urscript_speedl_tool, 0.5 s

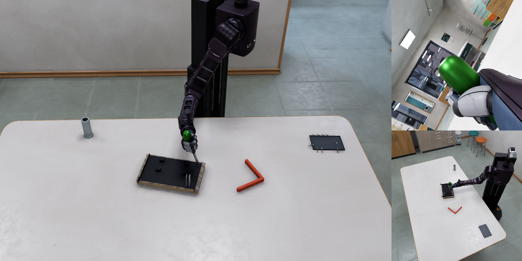R 22 1136 1197, 71 -21 -67, -66 11 -74, 0, tips 30 55 85, 17 31 59, 5 29 59, -7 25 55, -18 24 54. Base. Camera 1328, 0 66 75, 100 -1 0

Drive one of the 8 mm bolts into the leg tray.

speedl(in_tool([-0.016, -0.059, 0.033, 0.05, -0.21, -0.36]), a=5)
rq_move(255)
set_thumb([0.000, 0.000, 0.000])
set_index([0.000, 0.000, 0.000])
set_middle([0.000, 0.000, 0.000])
set_ring([0.000, 0.000, 0.000])
set_little([0.000, 0.000, 0.000])
set_base([0.000, 0.000, 0.000])
